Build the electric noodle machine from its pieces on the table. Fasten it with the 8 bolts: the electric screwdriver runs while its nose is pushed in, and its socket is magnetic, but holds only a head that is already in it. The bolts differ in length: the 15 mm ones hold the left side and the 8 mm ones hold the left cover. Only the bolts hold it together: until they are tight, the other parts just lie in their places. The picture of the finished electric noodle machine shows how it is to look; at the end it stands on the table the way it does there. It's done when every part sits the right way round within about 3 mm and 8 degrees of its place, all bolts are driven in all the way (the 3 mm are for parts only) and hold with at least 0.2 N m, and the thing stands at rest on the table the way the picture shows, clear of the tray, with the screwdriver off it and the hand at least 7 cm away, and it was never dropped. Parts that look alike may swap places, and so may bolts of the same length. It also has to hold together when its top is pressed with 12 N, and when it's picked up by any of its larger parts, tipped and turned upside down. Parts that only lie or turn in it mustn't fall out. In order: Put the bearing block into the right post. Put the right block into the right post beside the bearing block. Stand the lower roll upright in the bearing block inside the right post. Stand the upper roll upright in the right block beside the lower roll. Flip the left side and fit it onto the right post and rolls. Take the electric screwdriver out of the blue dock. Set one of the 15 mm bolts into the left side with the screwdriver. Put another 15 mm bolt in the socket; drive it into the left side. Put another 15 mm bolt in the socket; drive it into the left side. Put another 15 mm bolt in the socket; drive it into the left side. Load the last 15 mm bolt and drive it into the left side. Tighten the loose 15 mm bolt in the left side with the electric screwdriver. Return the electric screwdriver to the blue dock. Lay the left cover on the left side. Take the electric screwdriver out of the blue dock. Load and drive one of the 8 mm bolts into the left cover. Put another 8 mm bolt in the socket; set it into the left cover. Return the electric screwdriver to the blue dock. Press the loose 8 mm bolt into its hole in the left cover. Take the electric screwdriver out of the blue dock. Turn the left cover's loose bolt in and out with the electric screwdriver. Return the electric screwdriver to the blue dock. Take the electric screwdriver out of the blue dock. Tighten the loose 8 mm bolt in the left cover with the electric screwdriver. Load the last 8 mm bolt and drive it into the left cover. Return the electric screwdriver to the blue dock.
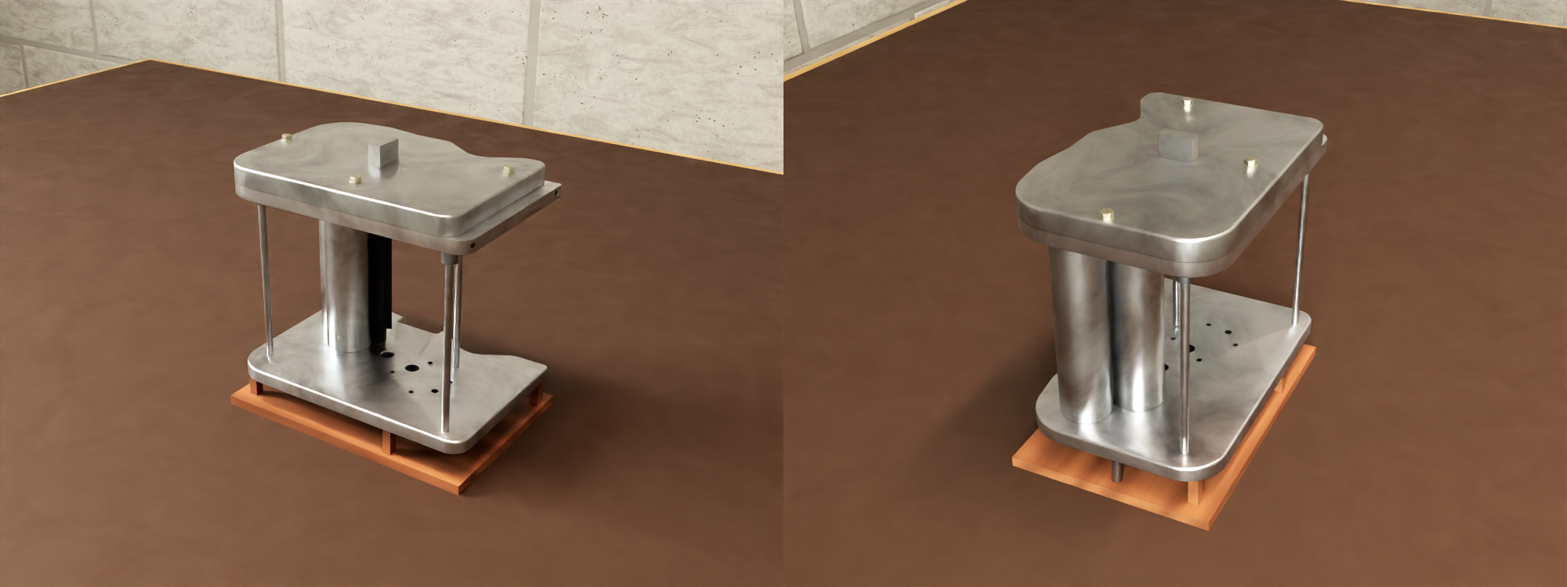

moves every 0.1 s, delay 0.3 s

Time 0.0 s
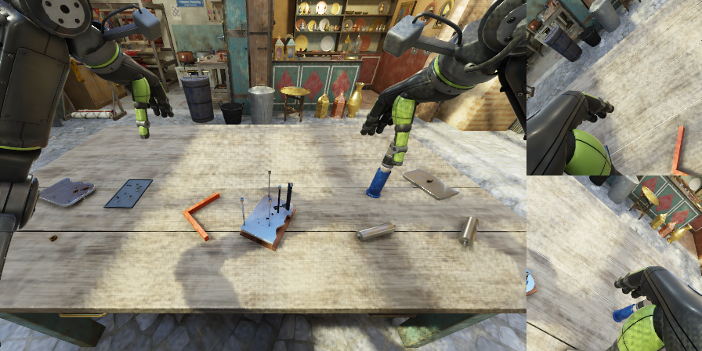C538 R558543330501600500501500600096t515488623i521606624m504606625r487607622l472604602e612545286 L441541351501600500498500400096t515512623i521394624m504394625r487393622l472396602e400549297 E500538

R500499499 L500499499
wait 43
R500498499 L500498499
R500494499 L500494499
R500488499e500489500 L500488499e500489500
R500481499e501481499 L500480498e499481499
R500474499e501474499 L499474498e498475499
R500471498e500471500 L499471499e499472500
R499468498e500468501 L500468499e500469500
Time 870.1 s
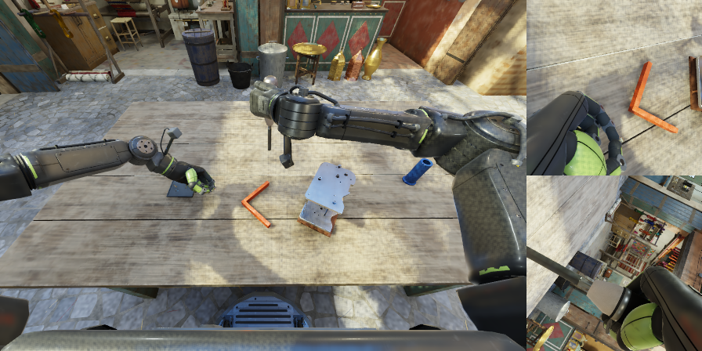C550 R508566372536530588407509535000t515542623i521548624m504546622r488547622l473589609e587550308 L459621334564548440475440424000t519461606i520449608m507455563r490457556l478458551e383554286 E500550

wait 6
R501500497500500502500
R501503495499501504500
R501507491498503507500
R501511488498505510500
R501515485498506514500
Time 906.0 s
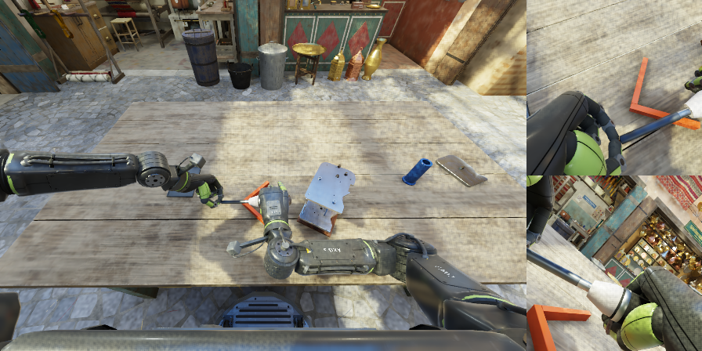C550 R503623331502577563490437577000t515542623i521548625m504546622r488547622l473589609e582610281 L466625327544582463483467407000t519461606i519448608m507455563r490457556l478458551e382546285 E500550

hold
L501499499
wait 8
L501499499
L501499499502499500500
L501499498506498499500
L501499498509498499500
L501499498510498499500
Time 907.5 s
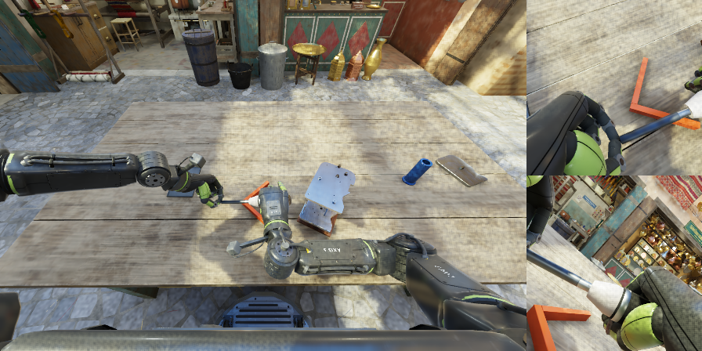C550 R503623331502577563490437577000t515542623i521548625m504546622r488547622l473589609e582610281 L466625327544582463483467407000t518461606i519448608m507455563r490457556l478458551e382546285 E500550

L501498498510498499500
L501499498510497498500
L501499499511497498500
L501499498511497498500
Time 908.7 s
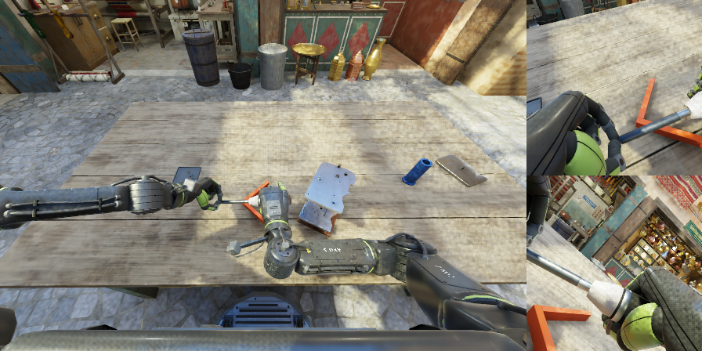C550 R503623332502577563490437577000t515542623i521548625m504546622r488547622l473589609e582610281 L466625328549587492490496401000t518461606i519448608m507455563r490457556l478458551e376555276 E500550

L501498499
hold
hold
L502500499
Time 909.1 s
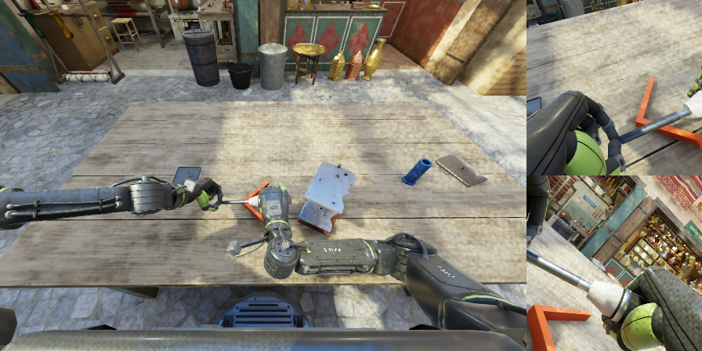C550 R503623332502577563490437577000t514542623i521548625m504546622r488547622l473589609e582610281 L466625328549587492490496401000t518461606i520448608m507455563r490457556l478458551e376556276 E500550

hold
L501499499
L501498499
hold
hold
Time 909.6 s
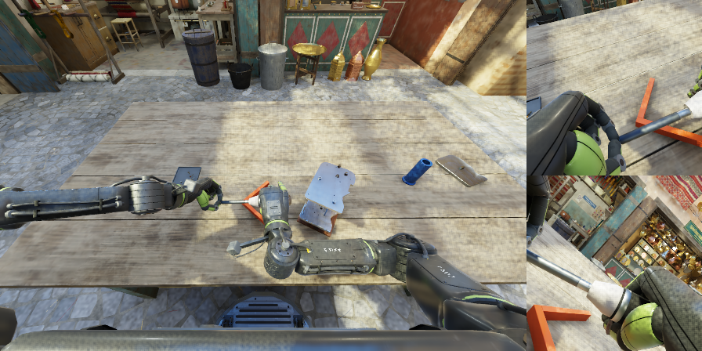C550 R503623332502577563490437577000t515542623i521548625m504546622r488547622l473589609e582610281 L466625328549587491490496401000t518461606i520449608m507455563r490457556l478458551e376556277 E500550

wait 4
L501499499503499499500
L502499499508498499500
L501498498510498499500
L501498498510498498500
L501499498510497498500
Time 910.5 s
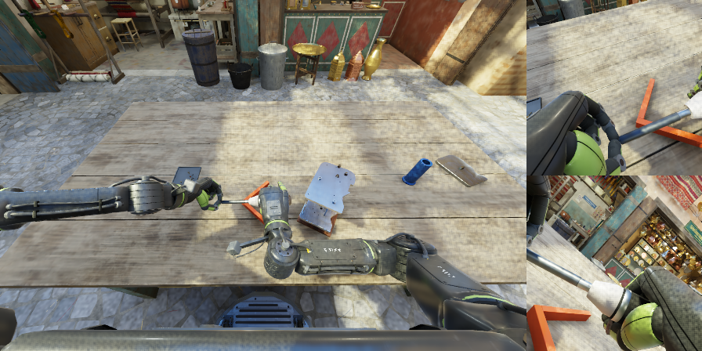C550 R503623332502577563490437577000t515542623i521548625m504546622r488547622l473589609e582610281 L466625328550586493490498401000t518461606i520449608m507455563r490457556l478458551e376556276 E500550

L502500498511497499500
L501499499511497499500
L501499499510497498500
L501499498507498499500
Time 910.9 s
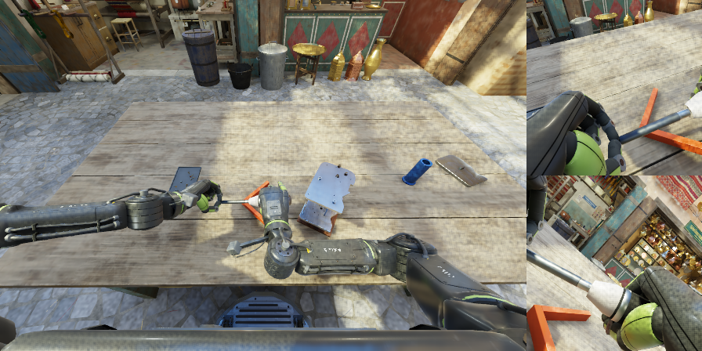C550 R503623332502577563490437577000t514542623i521548625m504546622r488547622l473589609e582610282 L466625328552585507494512401000t518461606i520449608m507455563r490457556l478458551e374562272 E500550

hold
L502498499501500500500
L502499499
hold
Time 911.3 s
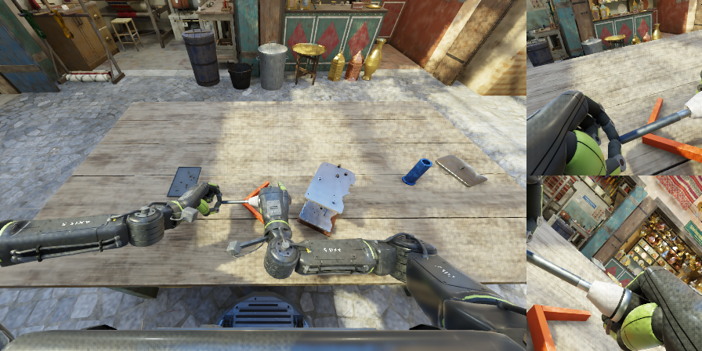C550 R503623332502577563490437577000t514542623i521548625m504546622r488547622l473589609e582610282 L466625329553582520498525403000t518461606i520449608m507455563r490457556l478458551e374567269 E500550

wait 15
Lt502496498
L501499499504499500500
L501499498508498500500
L501499498510497501500
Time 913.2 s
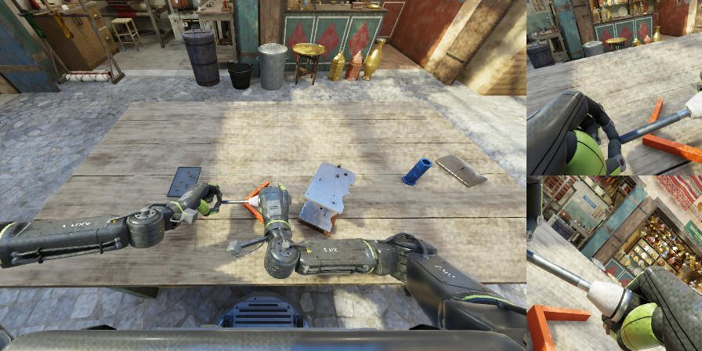C550 R503623332502577563490437577000t514542623i521548625m504546622r488547622l473589609e582610282 L466625329553582521498526404000t518461606i520449608m507455563r490457556l478458551e374567269 E500550

L501499498510496501500
L501499498510496500500
L501499498510497499500e503510500
L501499498510498499500
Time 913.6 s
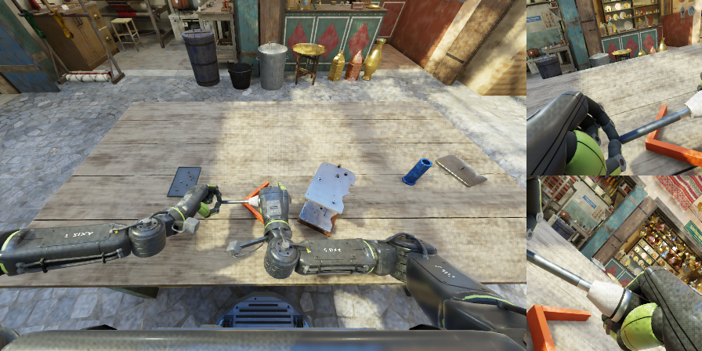C550 R503623332502577563490437577000t515542623i521548625m504546622r488547622l473589609e582610282 L466625329552579532501537407000t518461606i520449608m507455563r490457556l478458551e374570267 E500550

L502500499510498499500
L502500499507498499500
L501499499
hold
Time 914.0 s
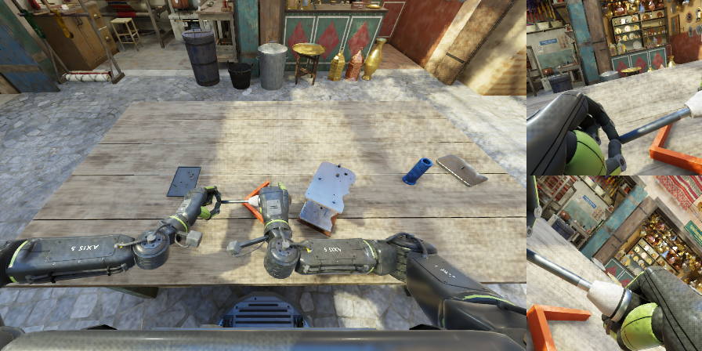C550 R503622332502577563490437577000t515542623i521548625m504546622r488547622l473589609e582610282 L466624329551573545505550413000t518461606i520449608m507455563r490457556l478458551e375574267 E500550

hold
hold
hold
hold
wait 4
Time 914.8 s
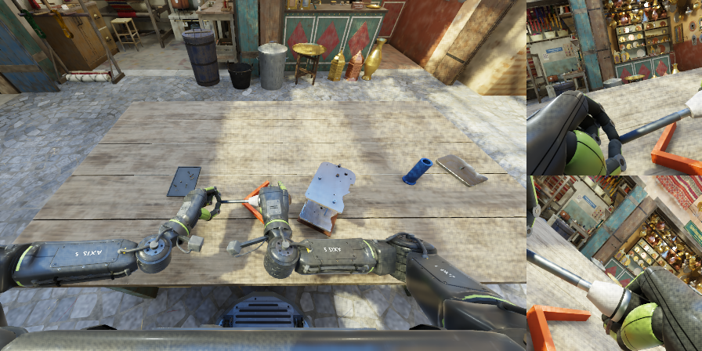C550 R503623332502577563490437577000t515542623i521548625m504546622r488547622l473589609e582610282 L466624329551571549507553416000t518461606i520449608m507455563r490457556l478458551e375576266 E500550

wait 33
Li500504497
hold
L502500499
hold
L501498499
hold
Li501504498
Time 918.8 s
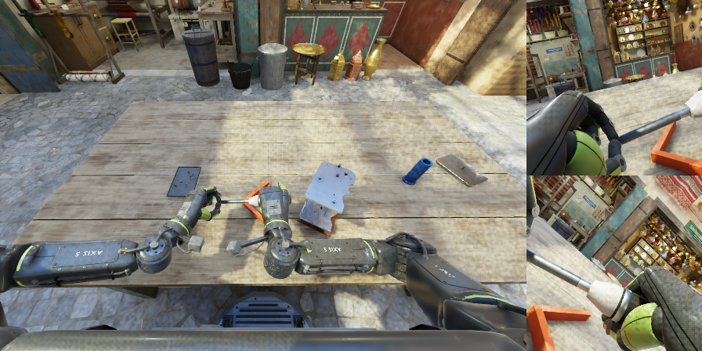C550 R503623332502577563490437577000t514542623i521548625m504546622r488547622l473589609e582610282 L466625329551571549507553416000t518461606i519449608m507455563r490457556l478458551e376576266 E500550

L502500499
hold
L501499499
L501498498
hold
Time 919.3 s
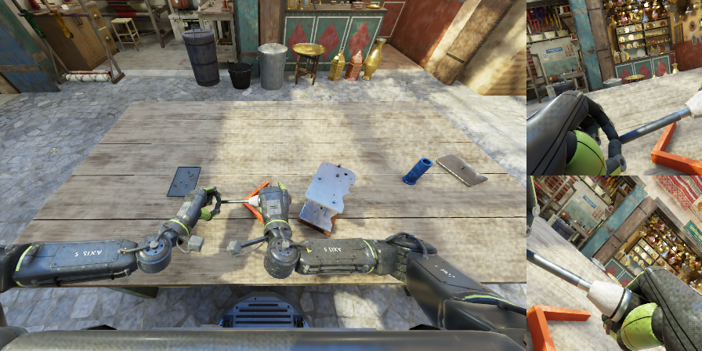C550 R503622332502577563490437577000t515542623i521548625m504546622r488547622l473589609e582610282 L466624329551571549507553416000t519461606i519449608m507455563r490457556l478458551e376576266 E500550

hold
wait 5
L501499499501499501500
L500498499500498503500
L500498499500497504500
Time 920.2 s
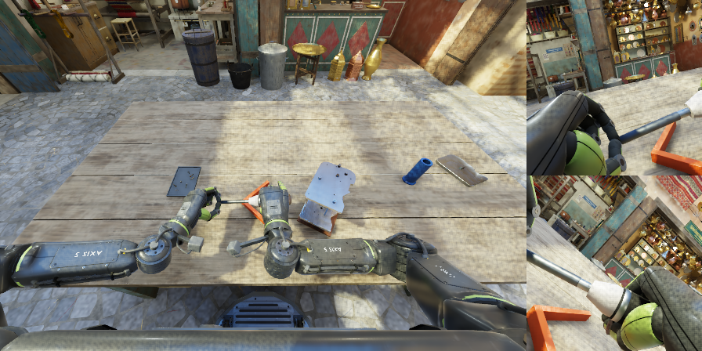C550 R503622332502577563490437577000t514542623i521548625m504546622r488547622l473589609e582610282 L466624329551571549507553416000t519461606i520449608m507455563r490457556l478458551e375576266 E500550

L499500499
L498501500
hold
L498498500500500500500
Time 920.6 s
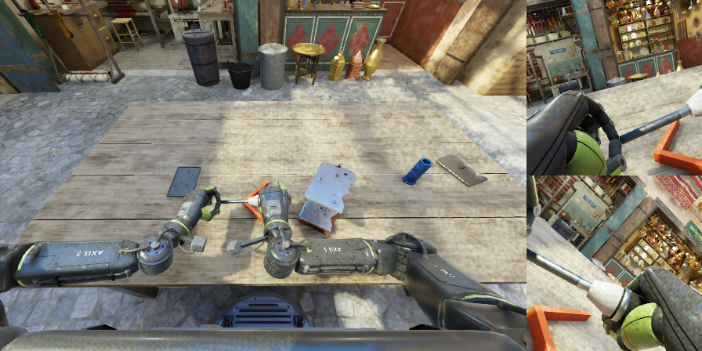C550 R503622332502577563490437577000t515542623i521548625m504546622r488547622l473589609e582610282 L466624329547572551507554416000t519461606i520449608m507455563r490457556l478458551e376577267 E500550

Lt500495498
hold
hold
hold
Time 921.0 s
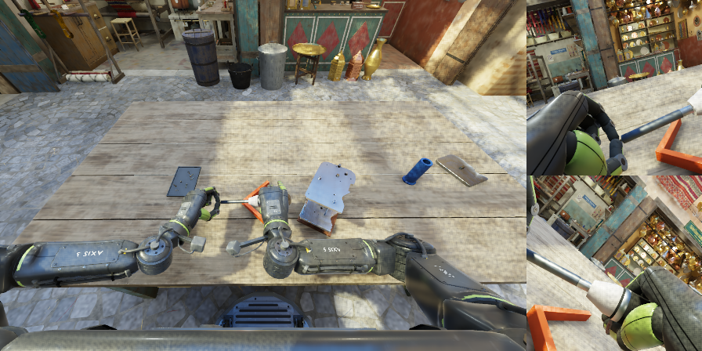C550 R502623332502577563490437577000t515542623i521548625m504546622r488547622l473589609e581610282 L465624329547572550507554416000t520461606i520449608m507455563r490457556l478458551e376576266 E500550

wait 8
Lt499495497
hold
hold
L501500499
hold
L500499499
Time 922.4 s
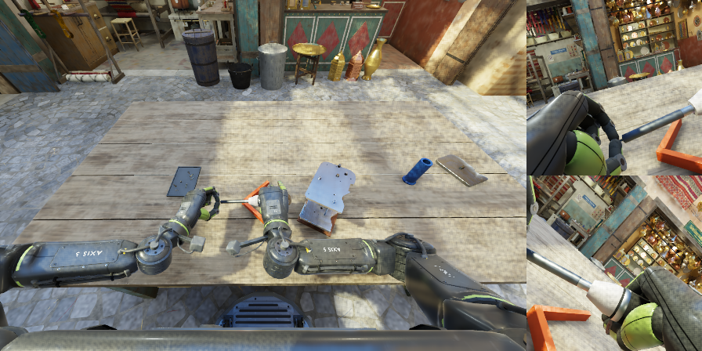C550 R502623332502577563491437577000t515542623i521548625m504546622r488547622l473589609e581610282 L465624329547572550507554416000t519461606i520449608m507455563r490457556l478458551e376576266 E500550

L500498499
hold
hold
L501499499
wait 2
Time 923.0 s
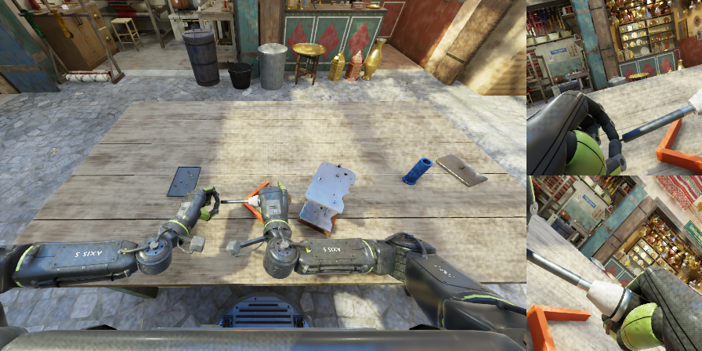C550 R502623332502577563491437577000t515542623i521548625m504546622r488547622l473589609e581610282 L465625329547572550507554416000t519461606i519449608m507455563r490457556l478458551e376576266 E500550

hold
Lt500497498i500503498
Lt500499499i500501499
Lt500501500i500499500
Lt500504500i500496500
Lt500506501i500493500m500500501
Lt500506500i499491500m500501505r500500503l500501501
Lt499503500m500502507r500501504l501502505
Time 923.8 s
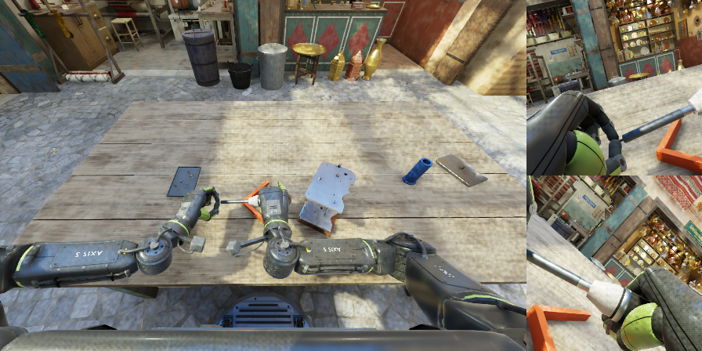C550 R503623332502577563490437577000t515542623i521548625m504546622r488547622l473589609e581610282 L465625329547572550507554416000t519461606i519448608m507455563r490457556l478458551e376577266 E500550

Li499497500m500501507r500502507l501501504
Lm500500506l501502504
Lr500500503l501502503
Lr500500502
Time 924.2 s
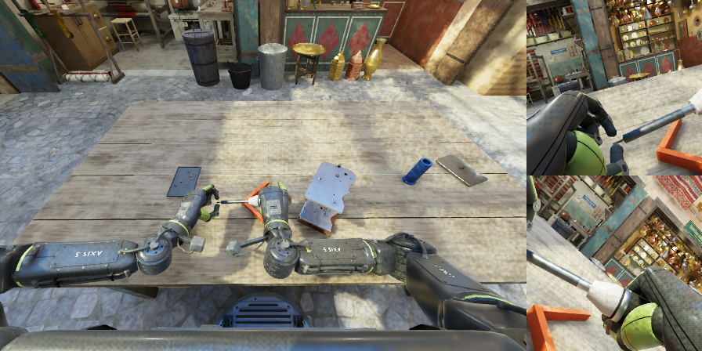C550 R503623332502577563490437577000t515542623i521548625m504546622r488547622l473589609e581610282 L465625329547572550507554416004t518467606i519439608m507456567r490457558l478460553e376577266 E500550

L498496498m499500501r500500502l500500502
L495493496r500501502
L492490493
L489487490m500500501l500499501
